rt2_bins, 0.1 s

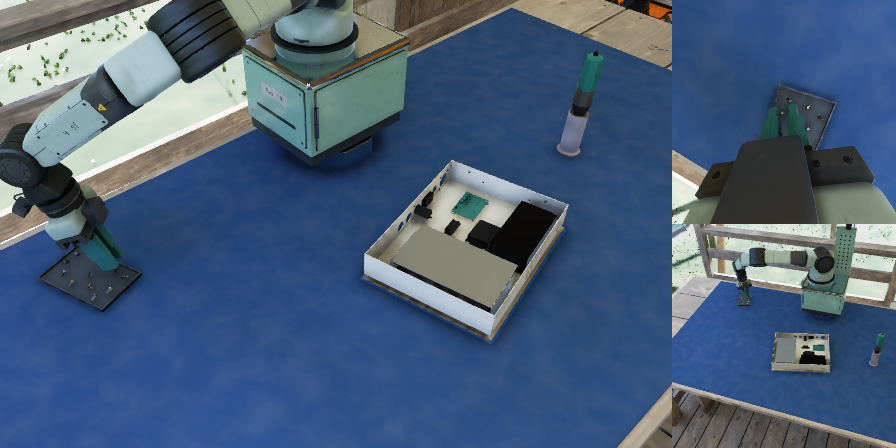R 44 -526 43, 24 24 -94, 72 -69 0, 14. Camera 876 -760 830, -55 49 -68, 67 74 0

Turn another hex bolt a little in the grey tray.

0 132 130 127 131 125 133 217
